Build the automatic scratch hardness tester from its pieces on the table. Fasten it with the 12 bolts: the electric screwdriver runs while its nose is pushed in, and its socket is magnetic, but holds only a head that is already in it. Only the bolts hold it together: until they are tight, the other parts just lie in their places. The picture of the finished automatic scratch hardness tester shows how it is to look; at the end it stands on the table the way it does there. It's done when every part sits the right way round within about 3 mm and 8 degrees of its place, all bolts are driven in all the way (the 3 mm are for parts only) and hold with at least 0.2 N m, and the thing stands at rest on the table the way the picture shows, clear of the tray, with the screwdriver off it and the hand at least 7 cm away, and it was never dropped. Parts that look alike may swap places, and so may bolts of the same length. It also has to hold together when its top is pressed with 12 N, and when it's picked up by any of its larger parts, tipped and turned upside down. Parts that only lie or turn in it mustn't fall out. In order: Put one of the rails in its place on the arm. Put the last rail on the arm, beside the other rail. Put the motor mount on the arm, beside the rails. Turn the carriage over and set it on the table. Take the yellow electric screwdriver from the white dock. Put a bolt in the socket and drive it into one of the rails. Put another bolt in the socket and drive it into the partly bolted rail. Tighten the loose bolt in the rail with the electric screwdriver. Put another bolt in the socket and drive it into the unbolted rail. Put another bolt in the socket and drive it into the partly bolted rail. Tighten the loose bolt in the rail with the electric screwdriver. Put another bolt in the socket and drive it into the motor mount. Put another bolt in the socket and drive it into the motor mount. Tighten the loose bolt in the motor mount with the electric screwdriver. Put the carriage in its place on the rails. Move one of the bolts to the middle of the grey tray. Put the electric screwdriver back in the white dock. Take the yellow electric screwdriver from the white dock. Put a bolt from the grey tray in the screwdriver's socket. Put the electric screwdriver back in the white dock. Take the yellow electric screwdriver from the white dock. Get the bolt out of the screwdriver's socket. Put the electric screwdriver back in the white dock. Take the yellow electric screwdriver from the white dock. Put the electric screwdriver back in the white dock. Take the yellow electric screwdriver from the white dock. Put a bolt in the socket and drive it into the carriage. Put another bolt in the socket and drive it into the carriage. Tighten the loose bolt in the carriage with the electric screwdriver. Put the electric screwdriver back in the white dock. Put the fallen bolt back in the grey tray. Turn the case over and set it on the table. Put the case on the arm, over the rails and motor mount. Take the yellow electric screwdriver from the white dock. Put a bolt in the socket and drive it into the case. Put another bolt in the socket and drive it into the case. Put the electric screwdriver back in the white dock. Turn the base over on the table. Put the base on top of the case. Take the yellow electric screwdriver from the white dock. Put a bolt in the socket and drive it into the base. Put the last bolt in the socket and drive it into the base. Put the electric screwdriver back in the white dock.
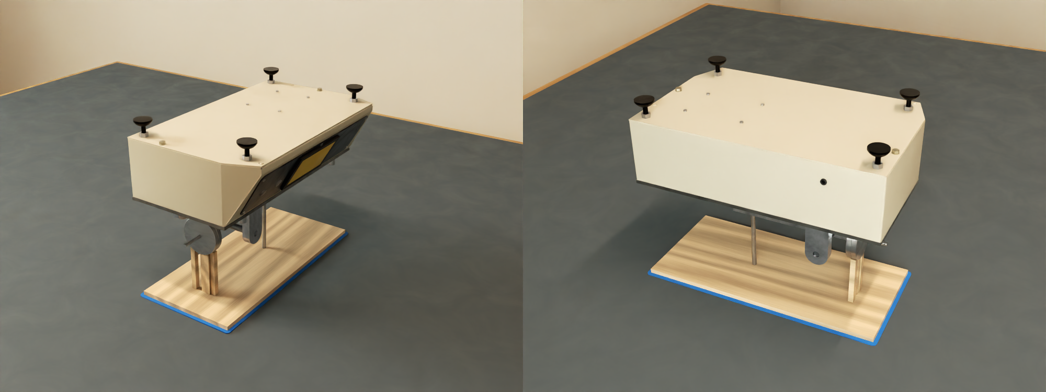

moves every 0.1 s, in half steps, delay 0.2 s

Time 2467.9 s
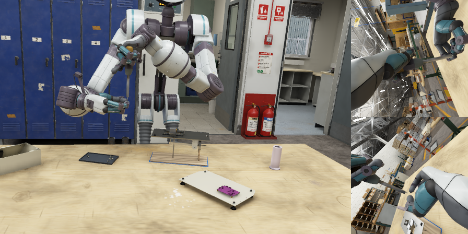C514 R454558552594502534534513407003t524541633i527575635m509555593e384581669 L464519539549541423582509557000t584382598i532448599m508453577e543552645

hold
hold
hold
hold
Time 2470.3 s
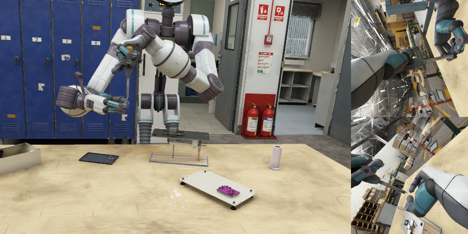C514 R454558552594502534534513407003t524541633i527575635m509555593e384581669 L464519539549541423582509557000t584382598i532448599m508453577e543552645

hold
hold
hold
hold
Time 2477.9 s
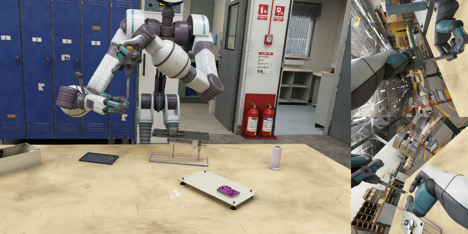C514 R454558552594502534534513407003t524541633i527575635m509555593e384581669 L464519539549541423582509557000t584382598i532448599m508453577e543552645

hold
hold
hold
hold
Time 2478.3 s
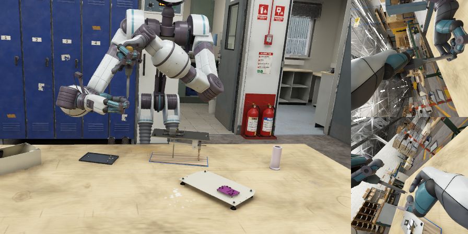C514 R454558552594502534534513407003t524541633i527575635m509555593e384581669 L464519539549541423582509557000t584382598i532448599m508453577e543552645

hold
hold
hold
hold
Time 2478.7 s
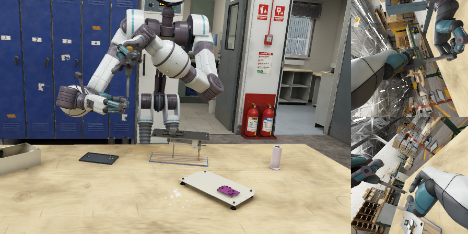C514 R454558552594502534534513407003t524541633i527575635m509555593e384581669 L464519539549541423582509557000t584382598i532448599m508453577e543552645

hold
hold
hold
hold
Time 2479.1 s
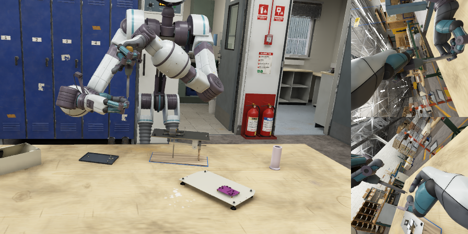C514 R454558552594502534534513407003t524541633i527575635m509555593e384581669 L464519539549541423582509557000t584382598i532448599m508453577e543552645

hold
hold
hold
hold
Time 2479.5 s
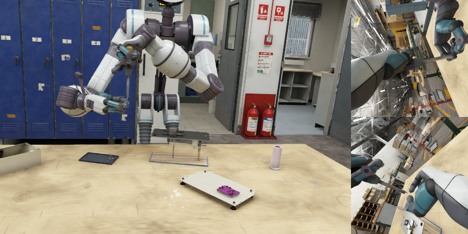C514 R454558552594502534534513407003t524541633i527575635m509555593e384581669 L464519539549541423582509557000t584382598i532448599m508453577e543552645

hold
hold
hold
hold
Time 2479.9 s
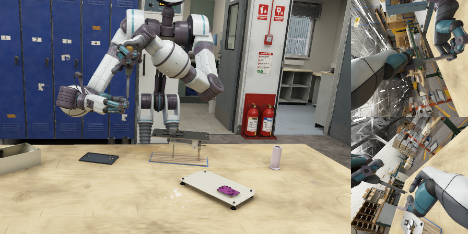C514 R454558552594502534534513407003t524541633i527575635m509555593e384581669 L464519539549541423582509557000t584382598i532448599m508453577e543552645

hold
hold
hold
hold
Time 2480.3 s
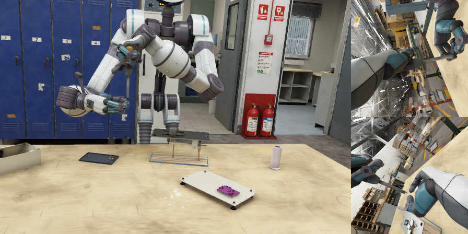C514 R454558552594502534534513407003t524541633i527575635m509555593e384581669 L464519539549541423582509557000t584382598i532448599m508453577e543552645

hold
hold
hold
hold
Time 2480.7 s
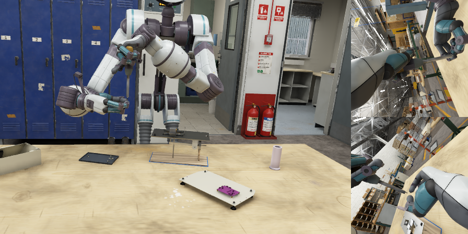C514 R454558552594502534534513407003t524541633i527575635m509555593e384581669 L464519539549541423582509557000t584382598i532448599m508453577e543552645

hold
hold
hold
hold
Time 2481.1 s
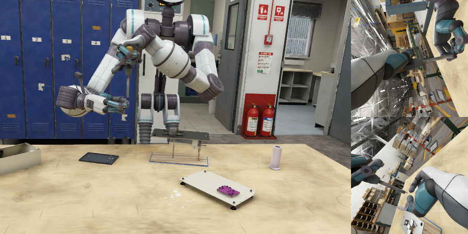C514 R454558552594502534534513407003t524541633i527575635m509555593e384581669 L464519539549541423582509557000t584382598i532448599m508453577e543552645

hold
hold
hold
hold
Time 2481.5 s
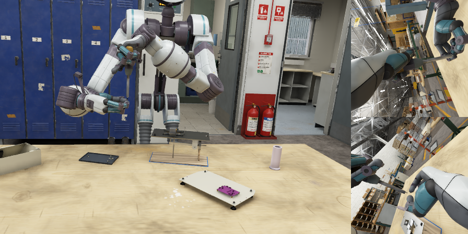C514 R454558552594502534534513407003t524541633i527575635m509555593e384581669 L464519539549541423582509557000t584382598i532448599m508453577e543552645

hold
hold
hold
hold
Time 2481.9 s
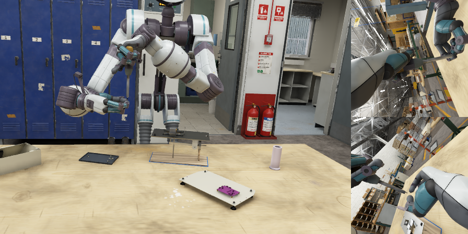C514 R454558552594502534534513407003t524541633i527575635m509555593e384581669 L464519539549541423582509557000t584382598i532448599m508453577e543552645

hold
hold
hold
hold
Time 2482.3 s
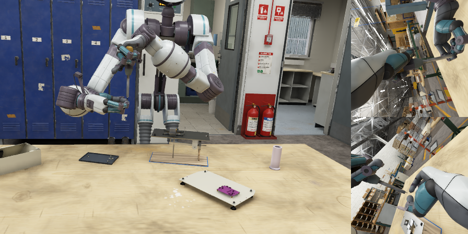C514 R454558552594502534534513407003t524541633i527575635m509555593e384581669 L464519539549541423582509557000t584382598i532448599m508453577e543552645

hold
hold
hold
hold
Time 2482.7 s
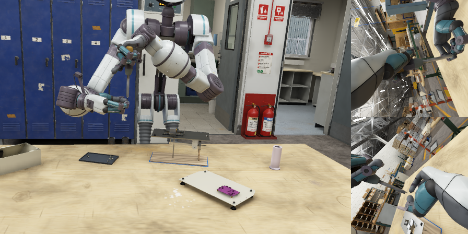C514 R454558552594502534534513407003t524541633i527575635m509555593e384581669 L464519539549541423582509557000t584382598i532448599m508453577e543552645

hold
hold
hold
hold
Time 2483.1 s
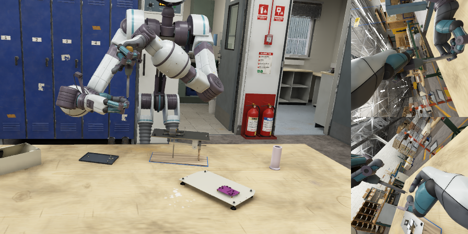C514 R454558552594502534534513407003t524541633i527575635m509555593e384581669 L464519539549541423582509557000t584382598i532448599m508453577e543552645

hold
hold
hold
hold
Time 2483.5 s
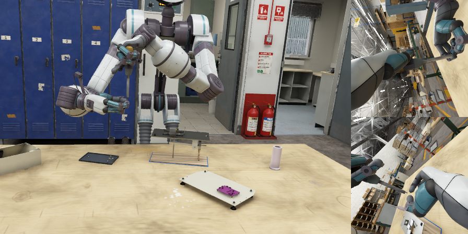C514 R454558552594502534534513407003t524541633i527575635m509555593e384581669 L464519539549541423582509557000t584382598i532448599m508453577e543552645

hold
hold
hold
hold
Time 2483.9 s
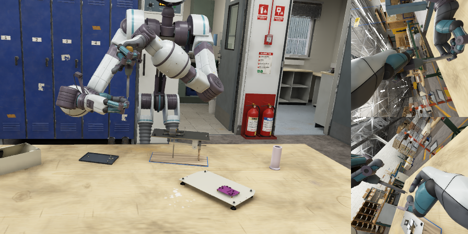C514 R454558552594502534534513407003t524541633i527575635m509555593e384581669 L464519539549541423582509557000t584382598i532448599m508453577e543552645

hold
hold
hold
hold
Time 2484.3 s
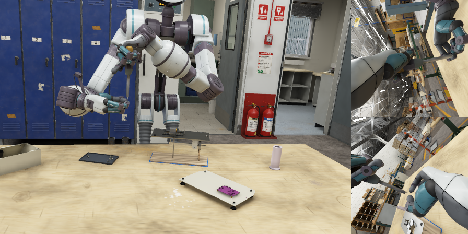C514 R454558552594502534534513407003t524541633i527575635m509555593e384581669 L464519539549541423582509557000t584382598i532448599m508453577e543552645

hold
hold
hold
hold
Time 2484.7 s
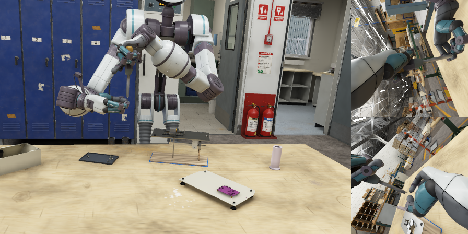C514 R454558552594502534534513407003t524541633i527575635m509555593e384581669 L464519539549541423582509557000t584382598i532448599m508453577e543552645

hold
hold
hold
hold
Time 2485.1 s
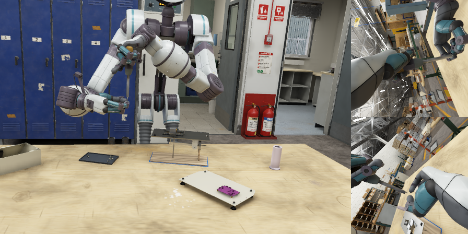C514 R454558552594502534534513407003t524541633i527575635m509555593e384581669 L464519539549541423582509557000t584382598i532448599m508453577e543552645

hold
hold
hold
hold
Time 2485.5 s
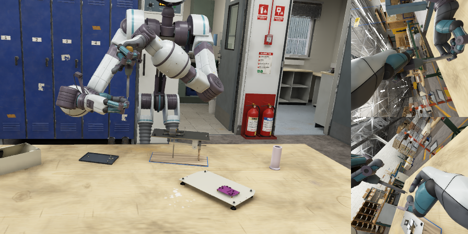C514 R454558552594502534534513407003t524541633i527575635m509555593e384581669 L464519539549541423582509557000t584382598i532448599m508453577e543552645

hold
hold
hold
hold
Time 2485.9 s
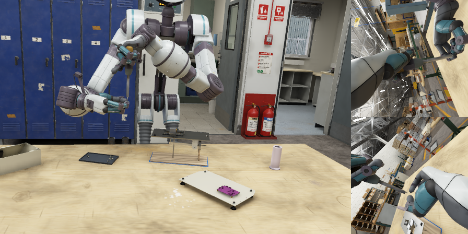C514 R454558552594502534534513407003t524541633i527575635m509555593e384581669 L464519539549541423582509557000t584382598i532448599m508453577e543552645

hold
hold
hold
hold
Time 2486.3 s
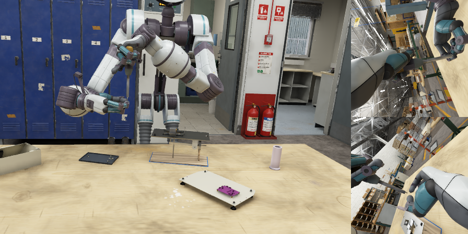C514 R454558552594502534534513407003t524541633i527575635m509555593e384581669 L464519539549541423582509557000t584382598i532448599m508453577e543552645

hold
hold
hold
hold
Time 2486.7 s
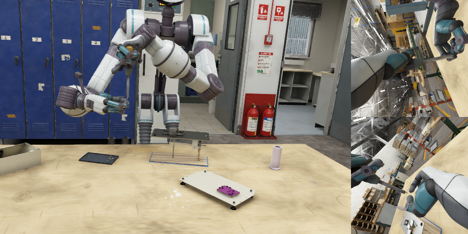C514 R454558552594502534534513407003t524541633i527575635m509555593e384581669 L464519539549541423582509557000t584382598i532448599m508453577e543552645

hold
hold
hold
hold
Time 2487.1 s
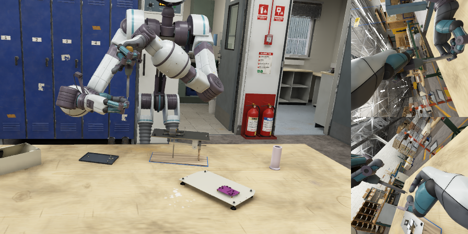C514 R454558552594502534534513407003t524541633i527575635m509555593e384581669 L464519539549541423582509557000t584382598i532448599m508453577e543552645

hold
hold
hold
hold
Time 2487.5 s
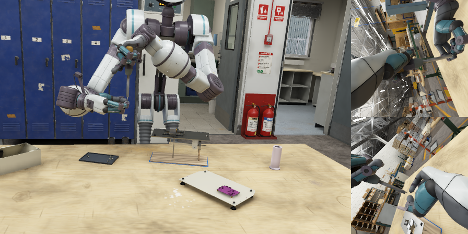C514 R454558552594502534534513407003t524541633i527575635m509555593e384581669 L464519539549541423582509557000t584382598i532448599m508453577e543552645

hold
hold
hold
hold
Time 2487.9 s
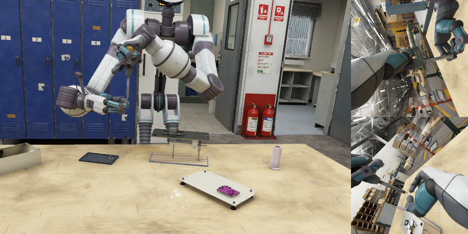C514 R454558552594502534534513407003t524541633i527575635m509555593e384581669 L464519539549541423582509557000t584382598i532448599m508453577e543552645

hold
hold
hold
hold
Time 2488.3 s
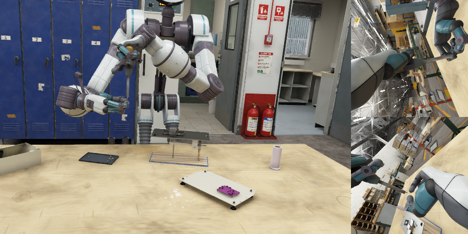C514 R454558552594502534534513407003t524541633i527575635m509555593e384581669 L464519539549541423582509557000t584382598i532448599m508453577e543552645

hold
hold
hold
hold
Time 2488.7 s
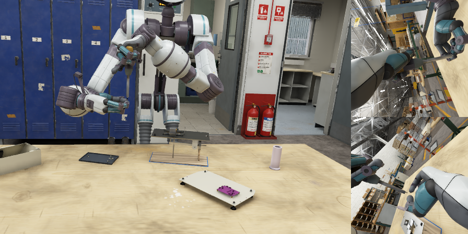C514 R454558552594502534534513407003t524541633i527575635m509555593e384581669 L464519539549541423582509557000t584382598i532448599m508453577e543552645

hold
hold
hold
hold
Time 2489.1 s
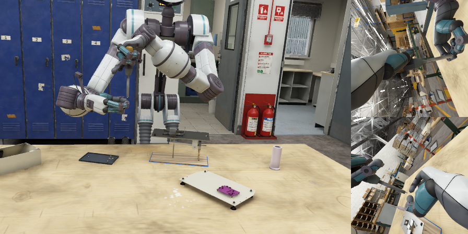C514 R454558552594502534534513407003t524541633i527575635m509555593e384581669 L464519539549541423582509557000t584382598i532448599m508453577e543552645

hold
hold
hold
hold
